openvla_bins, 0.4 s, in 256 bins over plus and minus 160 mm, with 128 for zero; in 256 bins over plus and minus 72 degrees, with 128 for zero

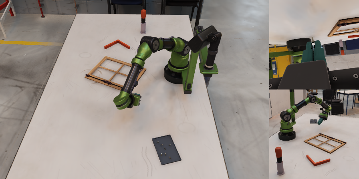R 10 37 1349, 32 -9 94, -92 -26 29, 6. Camera 1043, -1 -72 -69

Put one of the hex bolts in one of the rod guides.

89 95 173 150 138 124 0
